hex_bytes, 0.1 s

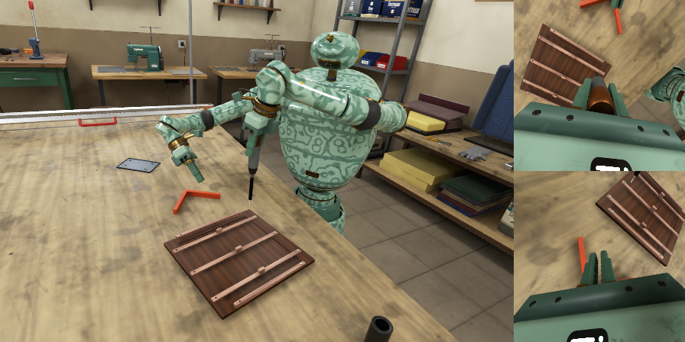R -157 515 930, 59 71 -38, -5 -44 -90, 7. L 17 338 799, -18 98 13, 54 -1 84, 30. Base. Camera 598, 4 45 89, 100 -8 0

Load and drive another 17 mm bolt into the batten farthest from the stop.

7A874C7798637AB677EBA800800800800800800FF3800800800
